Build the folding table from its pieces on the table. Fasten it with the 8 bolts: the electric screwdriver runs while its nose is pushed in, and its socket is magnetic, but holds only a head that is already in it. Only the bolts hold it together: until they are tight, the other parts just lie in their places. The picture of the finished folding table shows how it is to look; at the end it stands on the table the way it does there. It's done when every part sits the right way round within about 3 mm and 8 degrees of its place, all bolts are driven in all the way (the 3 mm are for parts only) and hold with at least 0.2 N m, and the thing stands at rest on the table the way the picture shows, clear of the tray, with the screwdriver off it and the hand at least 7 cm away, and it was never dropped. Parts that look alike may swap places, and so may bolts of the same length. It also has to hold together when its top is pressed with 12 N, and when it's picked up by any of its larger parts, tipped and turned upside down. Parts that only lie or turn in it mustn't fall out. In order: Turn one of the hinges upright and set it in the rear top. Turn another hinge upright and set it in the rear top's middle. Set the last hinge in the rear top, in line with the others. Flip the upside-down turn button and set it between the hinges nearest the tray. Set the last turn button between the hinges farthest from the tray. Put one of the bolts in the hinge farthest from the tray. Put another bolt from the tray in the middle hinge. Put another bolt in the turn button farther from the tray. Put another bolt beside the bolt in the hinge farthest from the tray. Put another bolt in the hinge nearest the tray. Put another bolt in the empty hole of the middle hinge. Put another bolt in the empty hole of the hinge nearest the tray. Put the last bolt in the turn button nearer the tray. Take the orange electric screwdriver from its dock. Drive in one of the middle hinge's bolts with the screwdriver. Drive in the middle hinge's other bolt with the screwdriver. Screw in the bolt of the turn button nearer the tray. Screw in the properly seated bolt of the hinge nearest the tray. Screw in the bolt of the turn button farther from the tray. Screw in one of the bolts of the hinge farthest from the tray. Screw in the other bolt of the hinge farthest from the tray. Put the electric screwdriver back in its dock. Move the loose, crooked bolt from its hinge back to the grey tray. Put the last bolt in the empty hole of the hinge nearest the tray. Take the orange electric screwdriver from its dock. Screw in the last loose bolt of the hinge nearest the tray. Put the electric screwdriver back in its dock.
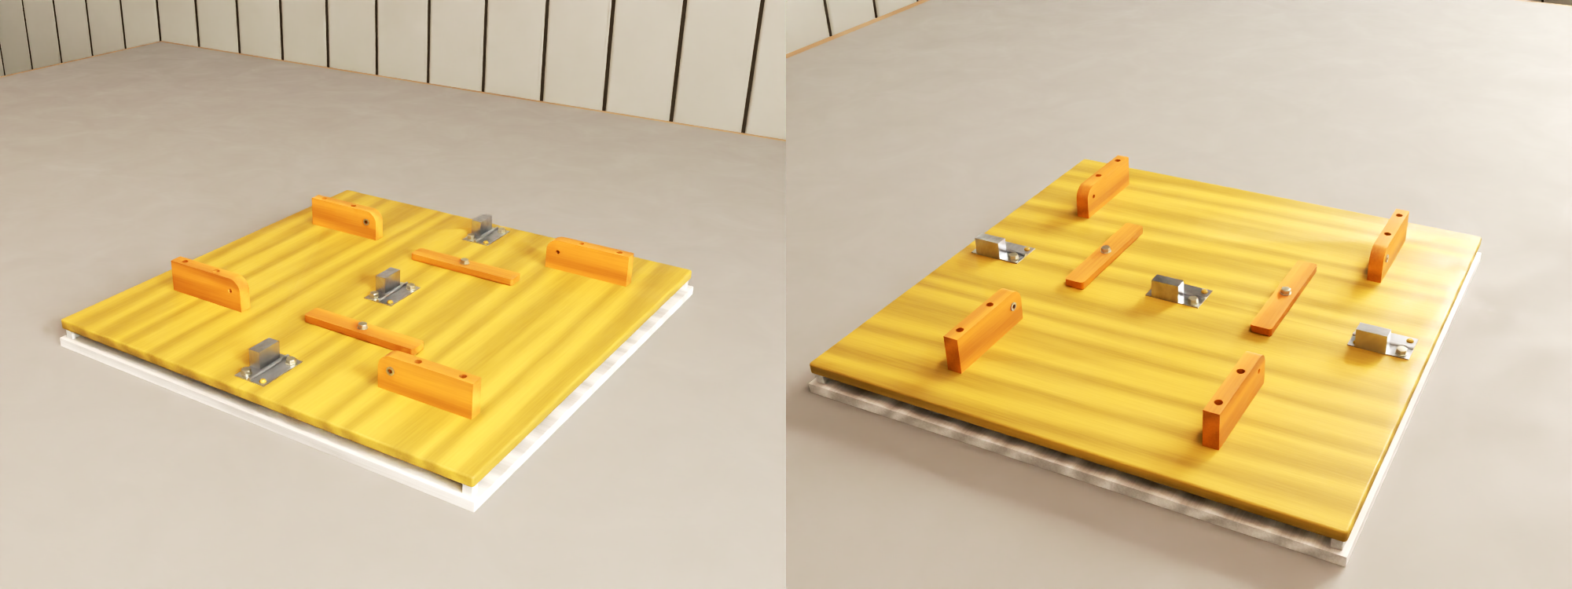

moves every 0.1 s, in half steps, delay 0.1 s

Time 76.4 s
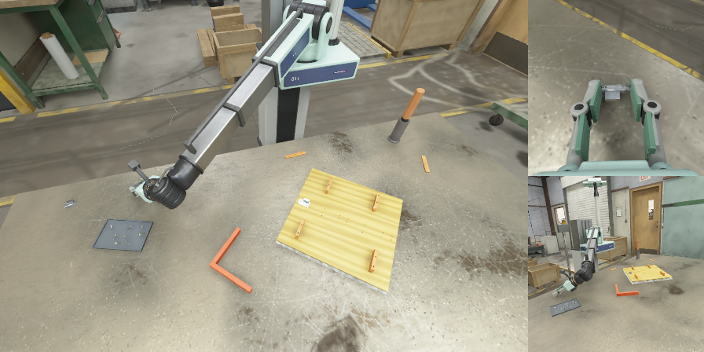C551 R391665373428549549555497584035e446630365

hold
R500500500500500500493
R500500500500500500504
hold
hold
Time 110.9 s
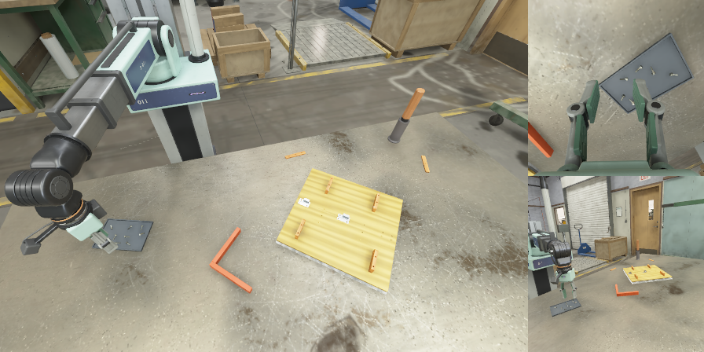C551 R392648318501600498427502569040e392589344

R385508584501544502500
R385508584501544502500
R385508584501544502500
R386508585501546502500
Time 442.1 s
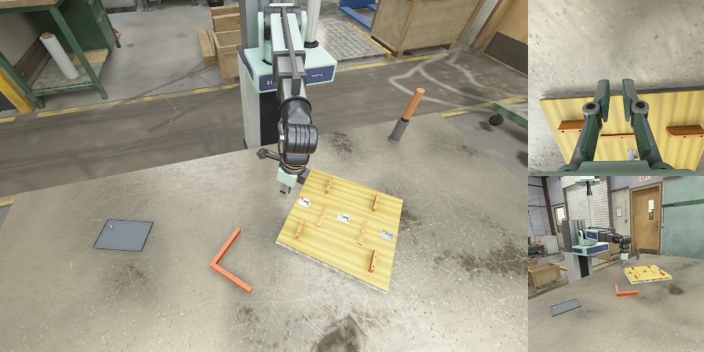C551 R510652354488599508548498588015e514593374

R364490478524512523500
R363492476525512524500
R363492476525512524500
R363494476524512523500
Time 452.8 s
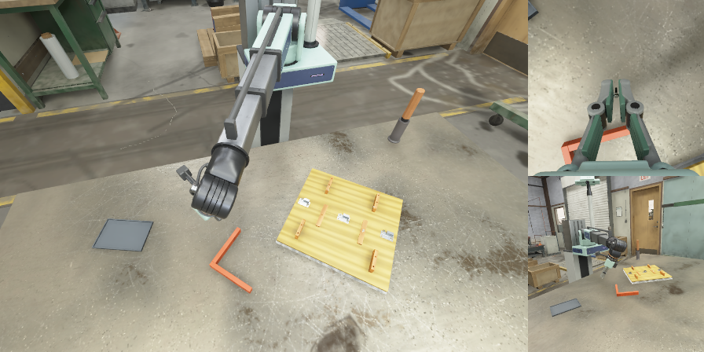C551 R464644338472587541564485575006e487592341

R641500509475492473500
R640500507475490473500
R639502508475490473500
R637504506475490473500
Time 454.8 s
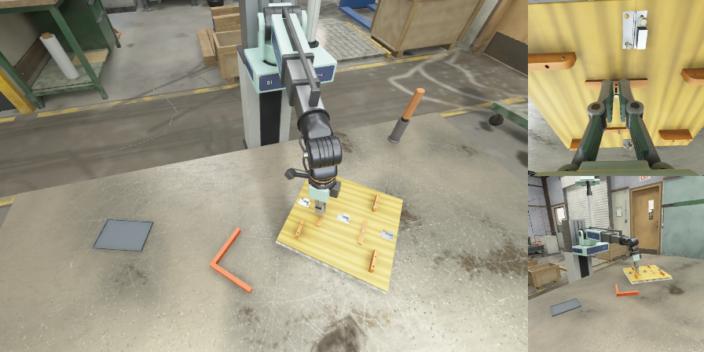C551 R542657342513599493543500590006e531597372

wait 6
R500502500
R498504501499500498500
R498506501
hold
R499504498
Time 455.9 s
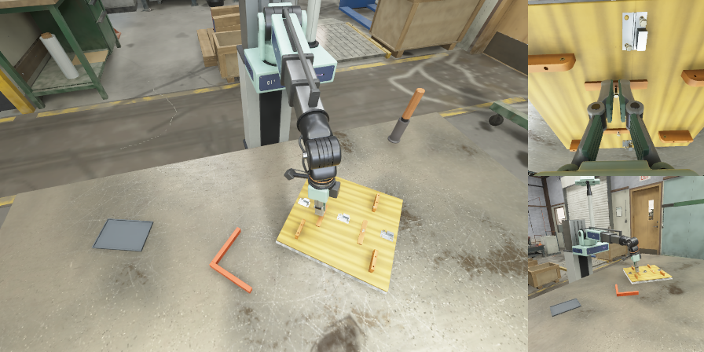C551 R541658342513599493543501590006e530598372

R499504498
R499506498
R500506500
R500506500
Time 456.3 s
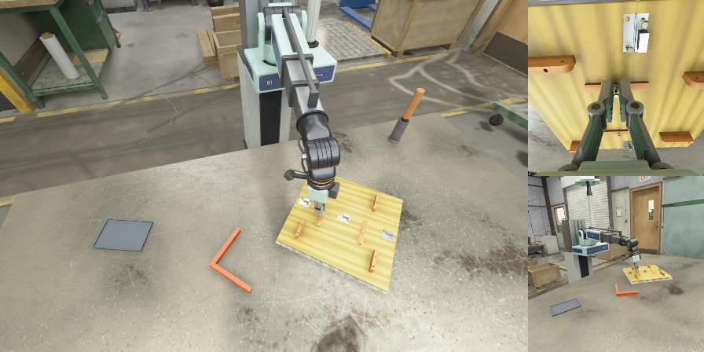C551 R541658342514599493543501590006e530599372

R500500500
hold
hold
hold
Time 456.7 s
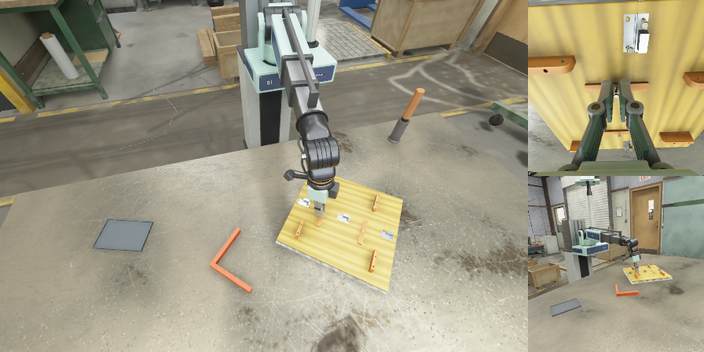C551 R541658342514599493543501590006e530599372

hold
hold
hold
hold
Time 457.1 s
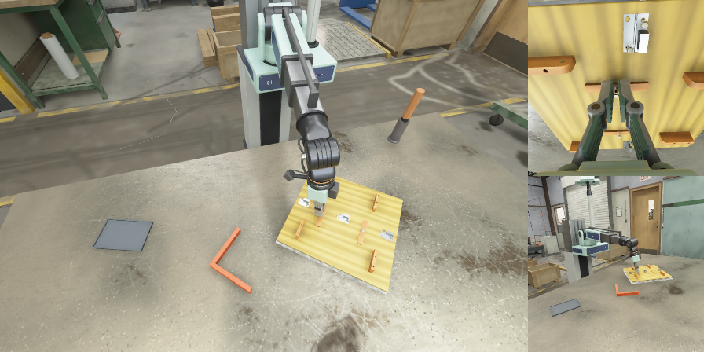C551 R541658342513599493543501590006e530599372

hold
hold
hold
R500502500499500503500
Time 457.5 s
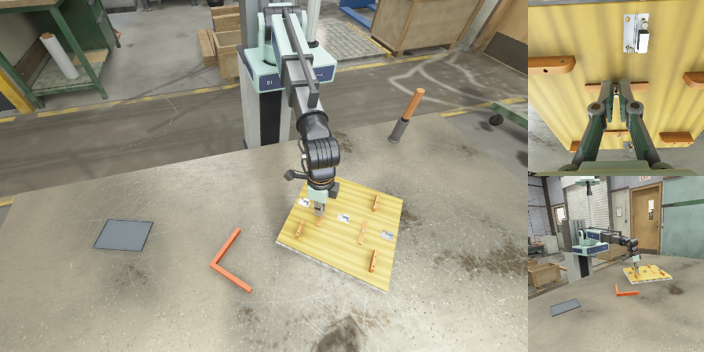C551 R541658342513599493543501590006e530599372

R503502501500500504500
hold
hold
R501504502
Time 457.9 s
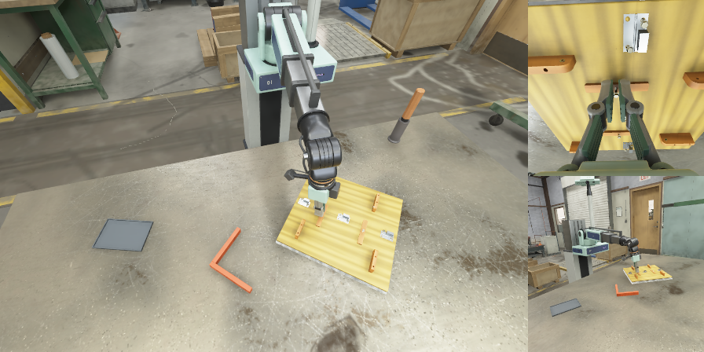C551 R542658342512599493543501590006e531599372

hold
hold
R500500500
R501500497
hold
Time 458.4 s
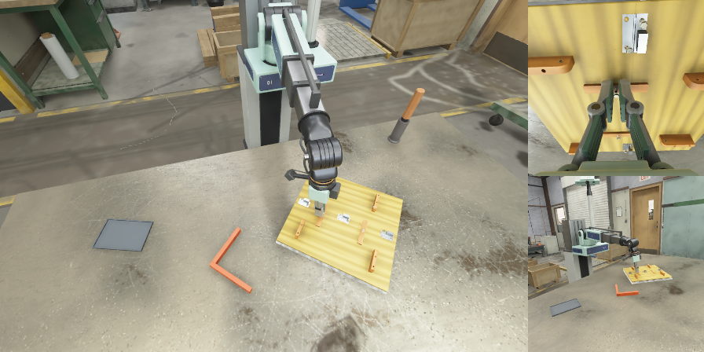C551 R542659342511599493543501590006e531599372

hold
hold
R500500500
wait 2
R500502500
R500504500
hold
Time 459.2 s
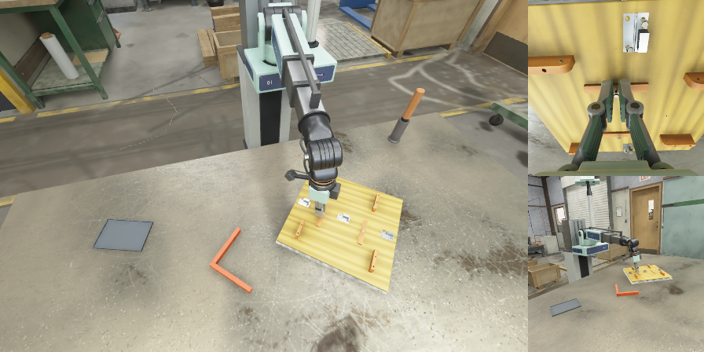C551 R542659342511599493543501590006e531599372

R500504500
R500504500
R500504500
hold
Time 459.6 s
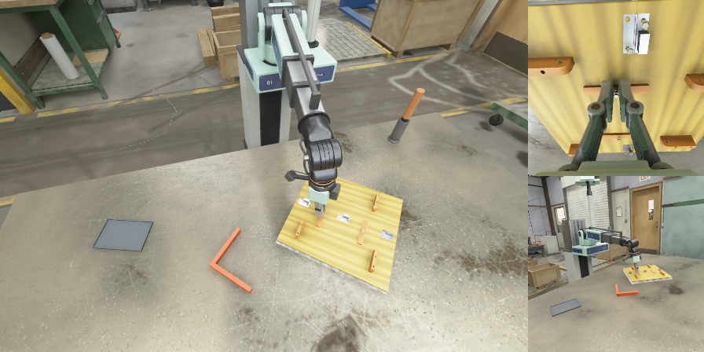C551 R542660342512599493543501590006e531600372

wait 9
R499502503
R499504503500500496500
R499506503
R499504498
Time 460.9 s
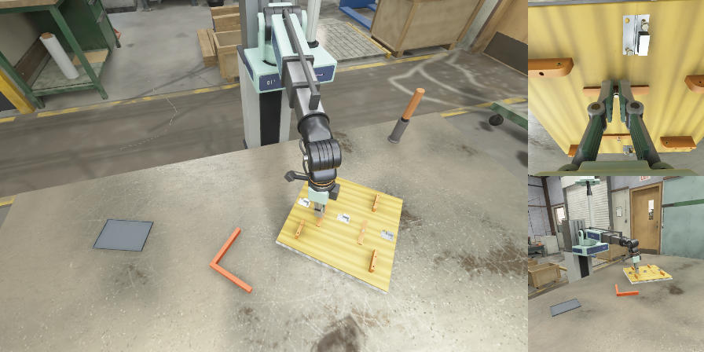C551 R542660342513599493544501590006e530600372

hold
R500504500
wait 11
R500502500
hold
R500500500
hold
R500500500500500500514
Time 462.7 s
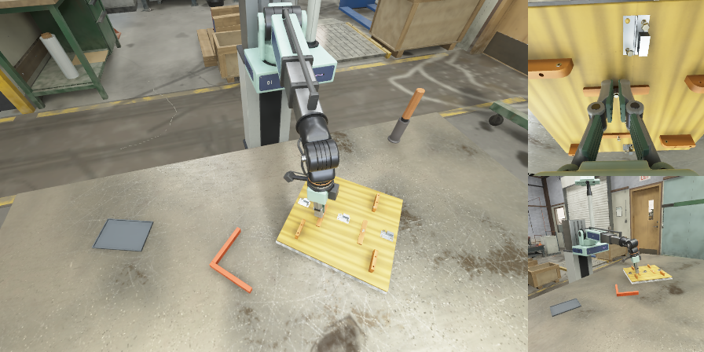C551 R541660342514599493544501590006e530600372

R500500500500500500508
hold
hold
hold
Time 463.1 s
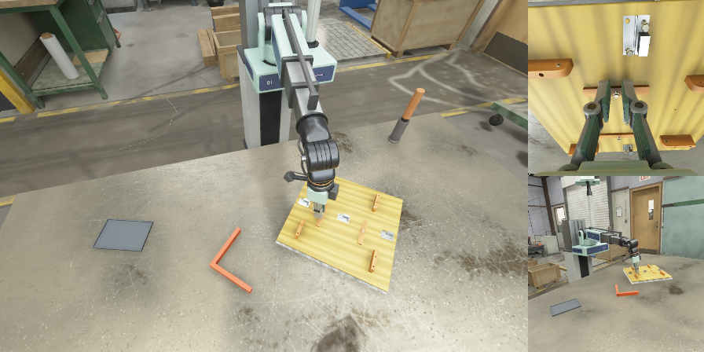C551 R541660342514599493544501590014e530600372

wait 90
R500498500
R500496500
R500488500
R500480500
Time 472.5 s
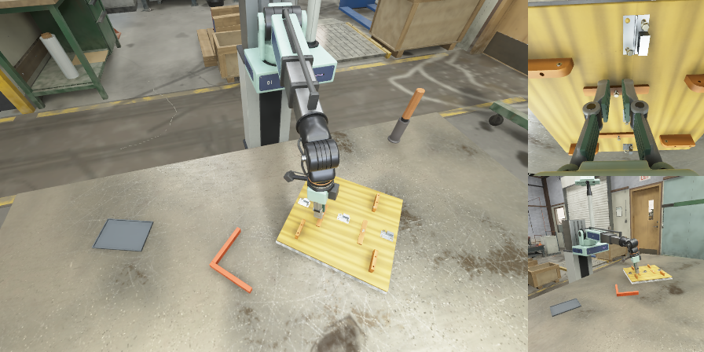C551 R541659342514599493544501590014e530600372

R503468505500498500500
R512458511498494501533
R525446524499488503500
R541434538498480504500
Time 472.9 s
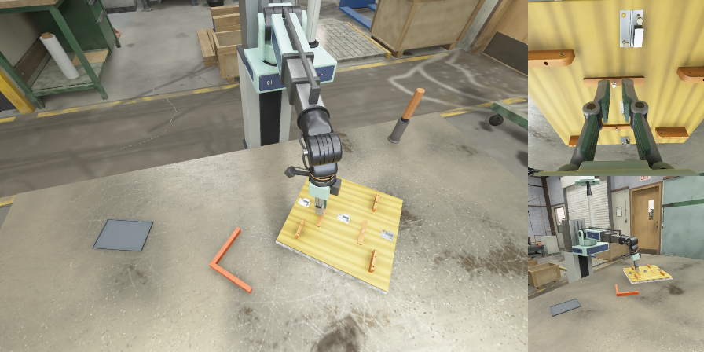C551 R543653344513599493541501591033e531594374

R556426554498474504500
R570422567496466505500
R580424577497462507500
R585426583497460507500
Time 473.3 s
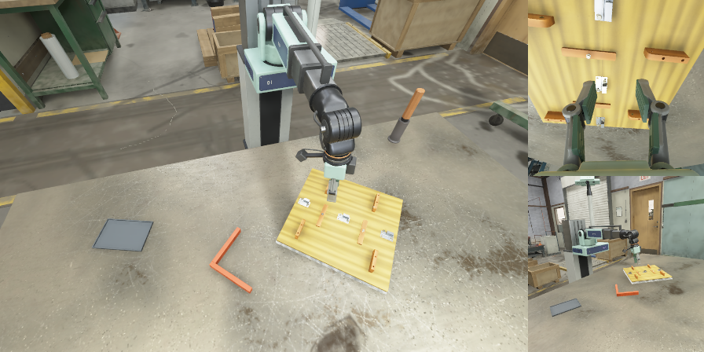C551 R553641353511599493525504597048e541584383

R589428586497458507500
R591430589499456506500
R592432591499456506500
R592436591499456506500
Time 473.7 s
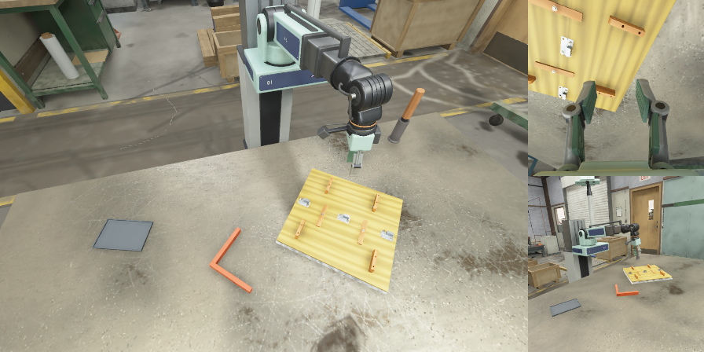C551 R568629368509599494501506600048e554574395

R592440591499456506500
R595442591499454506500
R596446593499454506500
R596448593499454506500
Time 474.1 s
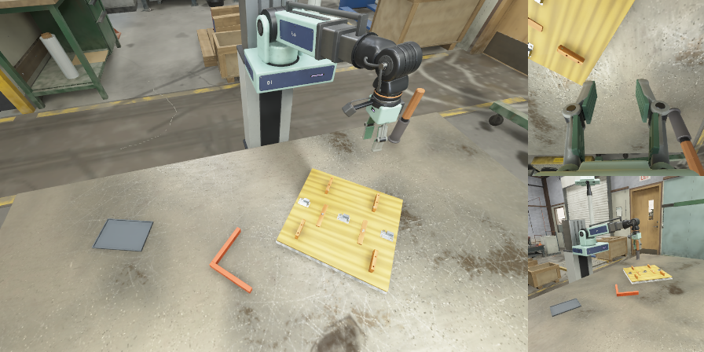C551 R583620383507600495476507597048e567566407

R597450595499454506500
R597452595500452504500
R598454596500452504500
R598458596500452504500
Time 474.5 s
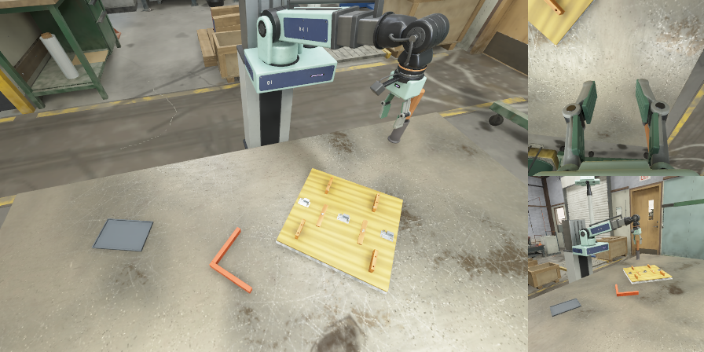C551 R599612398505600496452506587047e580560420

R598462596500452504500
R600466595502452503500
R601470597503452505500
R601474597503452505500
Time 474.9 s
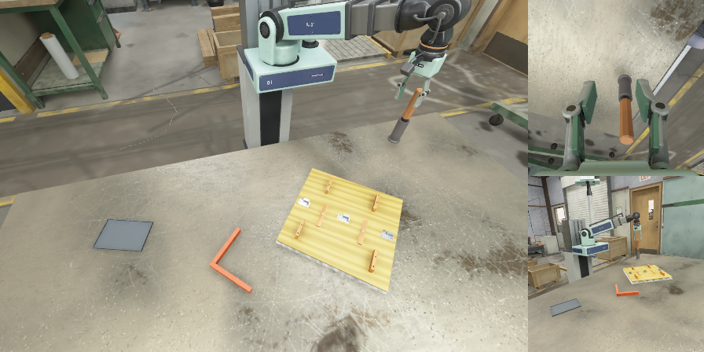C551 R615606414503600497430504572048e595555431

R600484595503452505500
R594494590502454503500
R580504577502460503500
R562510560503470501500
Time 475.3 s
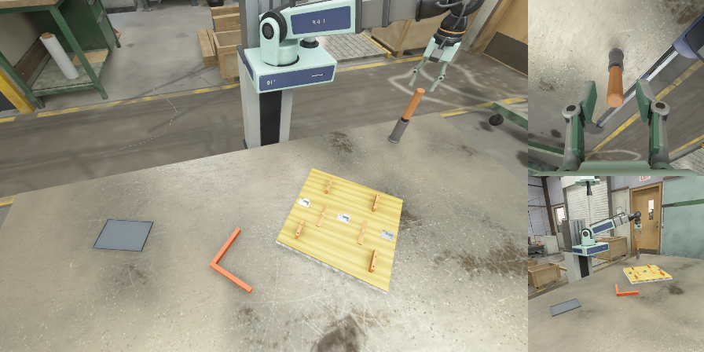C551 R630604429500600498414501551048e609553442

R540512541503480501500
R523512521
hold
hold
